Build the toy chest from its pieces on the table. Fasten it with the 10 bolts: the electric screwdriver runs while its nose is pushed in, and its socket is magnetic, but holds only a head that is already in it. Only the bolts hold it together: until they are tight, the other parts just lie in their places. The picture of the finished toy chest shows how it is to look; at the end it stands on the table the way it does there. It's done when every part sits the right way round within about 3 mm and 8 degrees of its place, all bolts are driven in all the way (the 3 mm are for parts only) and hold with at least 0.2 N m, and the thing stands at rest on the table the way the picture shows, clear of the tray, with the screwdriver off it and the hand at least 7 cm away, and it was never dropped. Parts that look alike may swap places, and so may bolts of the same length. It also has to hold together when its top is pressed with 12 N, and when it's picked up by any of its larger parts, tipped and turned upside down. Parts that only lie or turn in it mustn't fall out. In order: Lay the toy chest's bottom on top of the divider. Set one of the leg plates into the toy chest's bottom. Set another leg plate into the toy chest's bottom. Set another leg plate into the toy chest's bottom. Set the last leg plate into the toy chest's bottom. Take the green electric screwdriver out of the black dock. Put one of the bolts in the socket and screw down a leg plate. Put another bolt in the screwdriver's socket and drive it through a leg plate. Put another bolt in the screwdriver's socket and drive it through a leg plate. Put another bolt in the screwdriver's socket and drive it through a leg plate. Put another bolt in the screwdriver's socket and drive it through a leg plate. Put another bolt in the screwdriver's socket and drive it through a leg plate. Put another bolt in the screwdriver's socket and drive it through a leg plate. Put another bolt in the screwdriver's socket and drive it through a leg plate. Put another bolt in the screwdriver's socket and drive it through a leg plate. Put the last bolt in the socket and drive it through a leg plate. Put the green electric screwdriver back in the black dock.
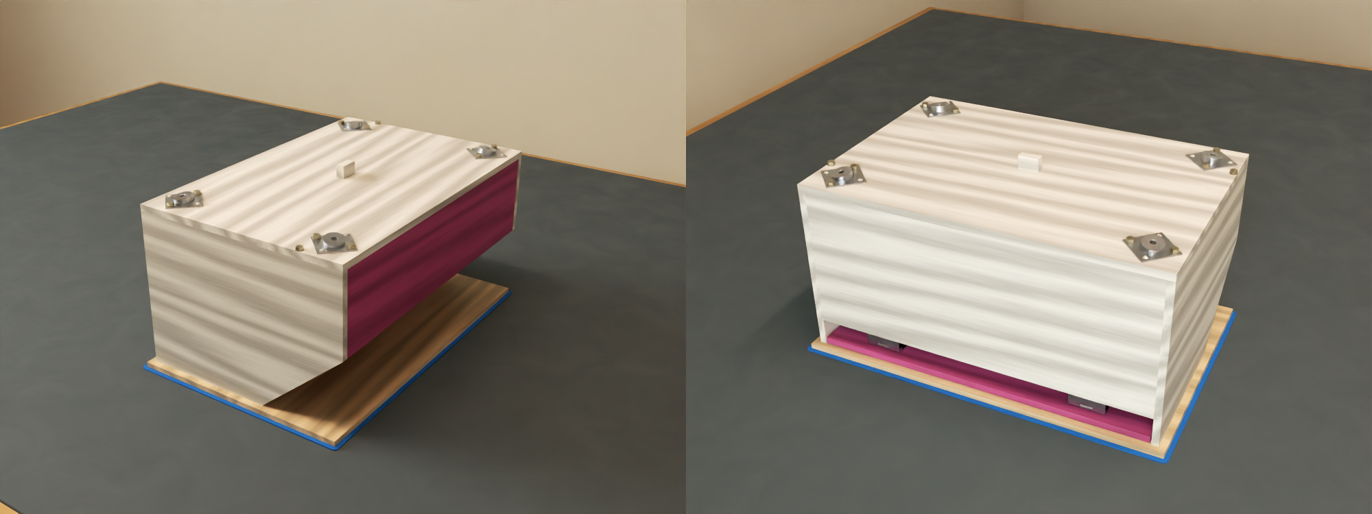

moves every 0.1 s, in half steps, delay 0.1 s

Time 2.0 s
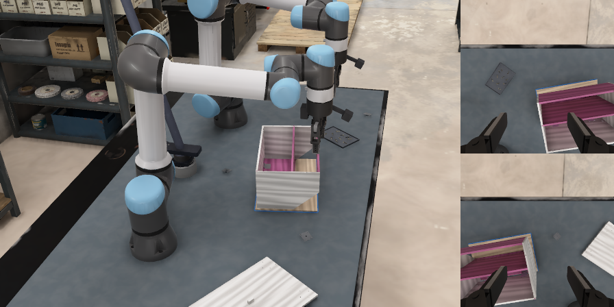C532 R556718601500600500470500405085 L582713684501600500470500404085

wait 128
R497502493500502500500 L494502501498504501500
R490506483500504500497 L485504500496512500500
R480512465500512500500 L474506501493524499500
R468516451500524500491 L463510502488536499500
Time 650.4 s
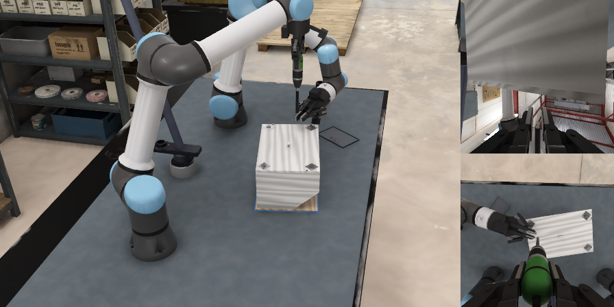C532 R549683678500600499472499404035 L552737682440511421579500439013

hold
hold
hold
hold
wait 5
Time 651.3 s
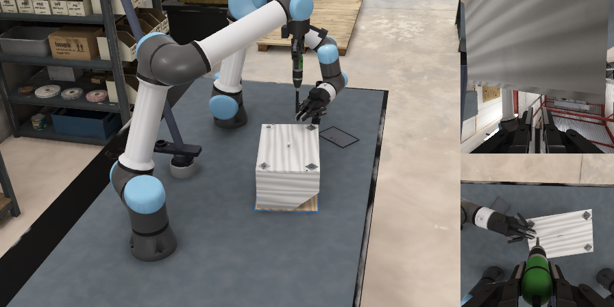C532 R549683678500600499472499404035 L552737682440511421579500439013

hold
hold
hold
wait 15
R500496500 L504500505500500496500
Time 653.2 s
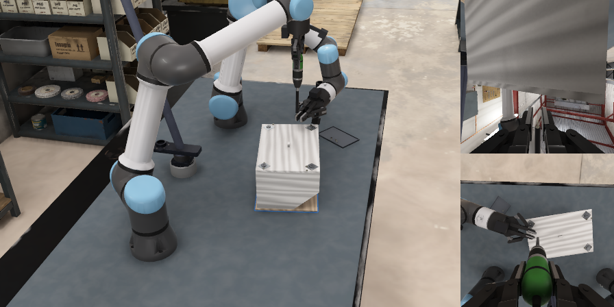C532 R549683678500600499472499404035 L552737682440511421579500439013

R500490500 L512500512500502491500
R500484500 L522502523500504480500
R500480500 L529504533498508468500
R500478500 L537510542498512453500
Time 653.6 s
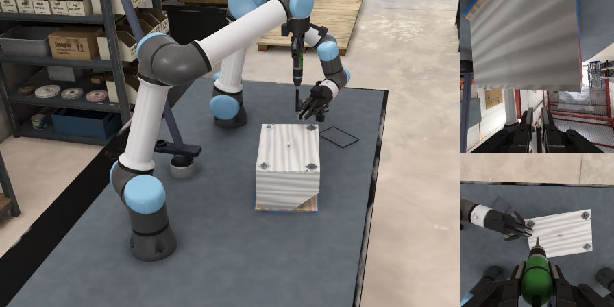C532 R549681678500600500472500404035 L556737687439519423577488437013

R498478501 L542516547496516440500
R499486494 L545522545497522433500
R502496486500502500500 L547526544498528430500
R507504468500504500500 L548530542499532432500
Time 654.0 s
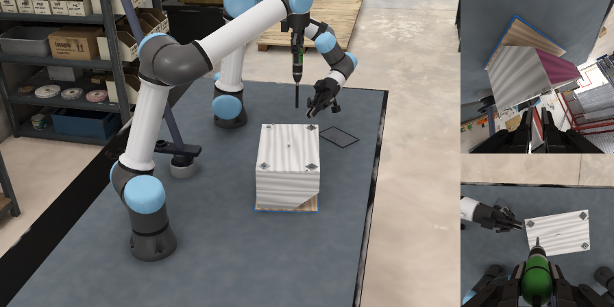C532 R549678677500600500472499404035 L566742697443545431552455427013

R509506454500506500500 L547532540500534434500
R513508437500510500500 L547536540503540435500
R513512428500514500500 L546538538504544437503
R511514420499516498500 L546542534507548439503
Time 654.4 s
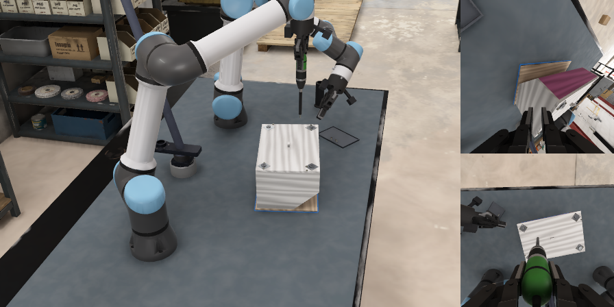C532 R551681664499600500465500406035 L576749706453570446504441420013

R511514415499516498500 L546544532508550441503
R512514417500516500500 L543546531510552447496
R510518418500516500500 L540548530512556450500
R510520418497516499500 L539550528516558453500
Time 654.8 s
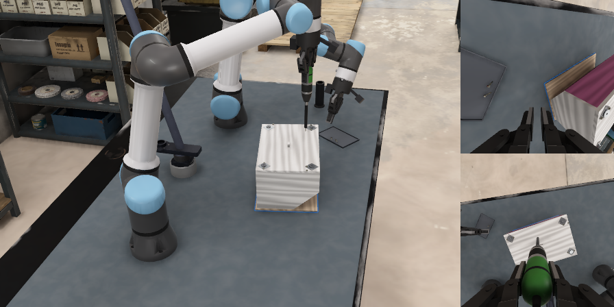C532 R554685646500600500454500411035 L586759713467588467451454426012

R510520418497516499500 L539550526517558457500
R511522420500516500500 L532552522518556463500
R510520422500514500500 L528554522517550470500
R509522434498512501500 L521550517514538478500
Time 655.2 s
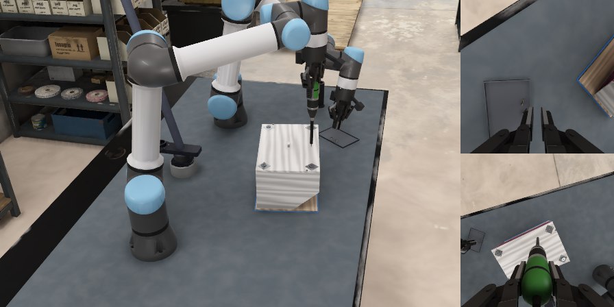C532 R556690629500600500444500417035 L594770718483598488417479449012

R509522443497510499500 L516546510510526484500
R507520457499506498500 L509532505507514490500
R504516470 L503522501
R501510484500502500500 L500510500501502497500
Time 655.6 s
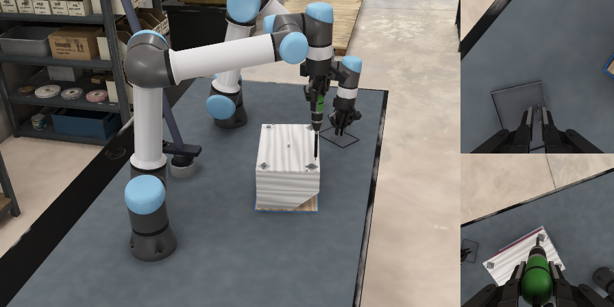C532 R558695619500600500440500420035 L596777720489599495410488459012

R501506493
R500502496 L500500500
hold
R500498500
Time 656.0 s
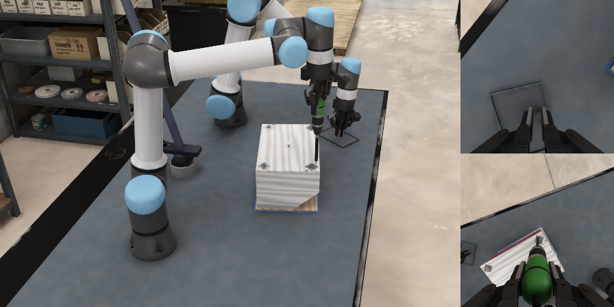C532 R558696618500600500439500420035 L596778720489599495409488460012

hold
hold
hold
hold
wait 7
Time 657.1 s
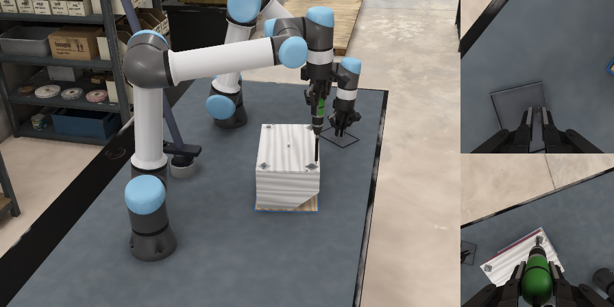C532 R558696618500600500439500420035 L596778720489599495409488460012

hold
hold
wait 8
R502500499
R503504501
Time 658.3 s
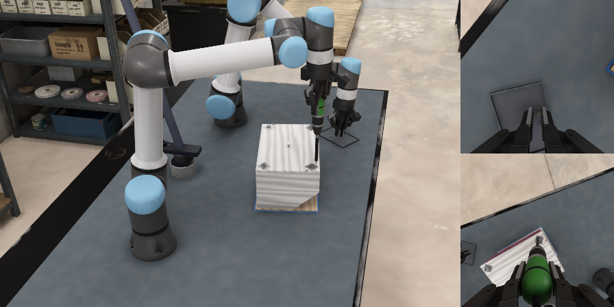C532 R558696618500600500439500420035 L596778720489599495409488460012

R503506501
R501506502
R500504500
R500504500
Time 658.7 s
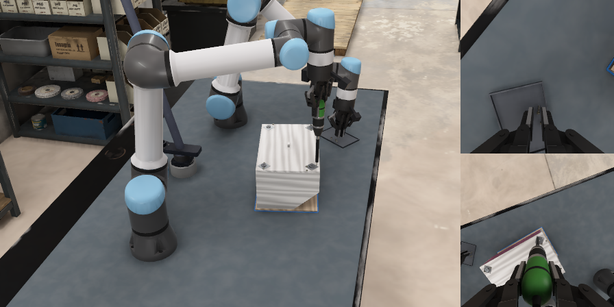C532 R558697618500600500439500420035 L596778720489599495409488460012

R500504500
R500504500
R500504500
R500504500
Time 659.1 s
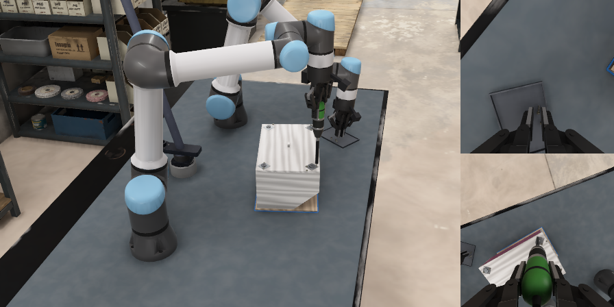C532 R558699618500600500439500420035 L596778720489599495409488460012

R500504500
R500504500
R502504499
R502504499
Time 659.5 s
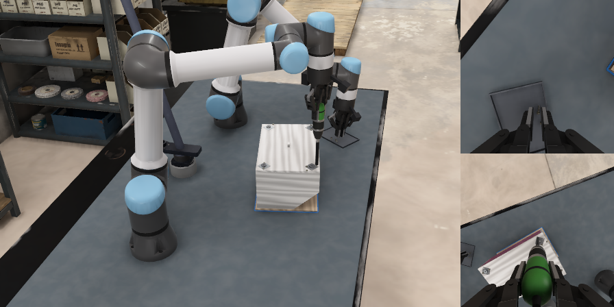C532 R558700618500600500439500420035 L596778720489599495409488460012

R500502500
R500498500
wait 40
R500500500
R500506500
R500510500
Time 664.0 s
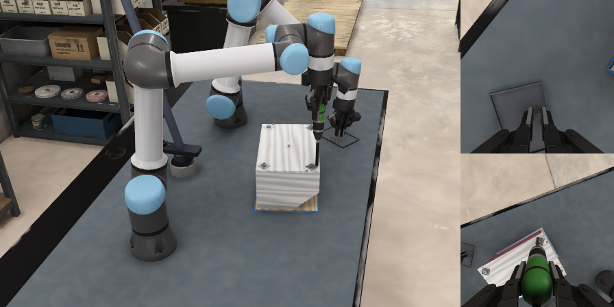C532 R558700618500600500439500420035 L596778720489599495409488460012

R500510500
R500508500
R500508500
R500510500
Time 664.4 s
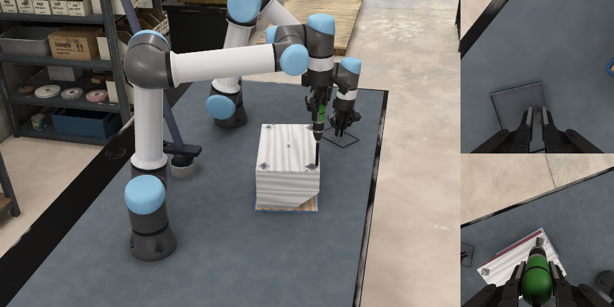C532 R558701618500600500439500420035 L596778720489599495409488460012

hold
hold
hold
hold
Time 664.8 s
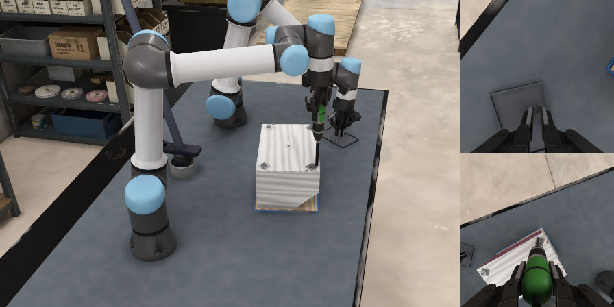C532 R558701618500600500439500420035 L596778720489599495409488460012

hold
hold
R500510500
L500502500497502499500
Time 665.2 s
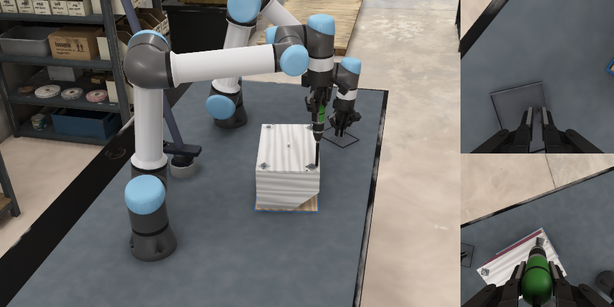C532 R558701618500600500439500420035 L596778720489599495409488460012

L498506501491506495500
L496510502483510492503
R500510500 L495514503476514491500
L495514503476514491495
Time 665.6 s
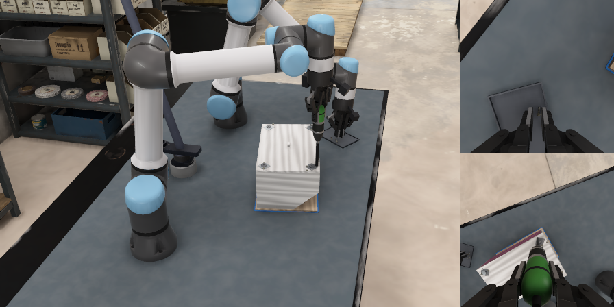C532 R558702618500600500439500420035 L596779720492599487407488466015

L496514500484508494500
R500510500 L499514498492504497500
L499512498
L499506498
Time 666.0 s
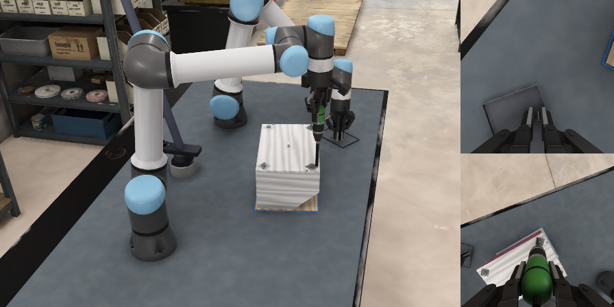C532 R558702618500600500439500420035 L595782720495597478404489473011

hold
R500510500
L500500500498500501497
hold
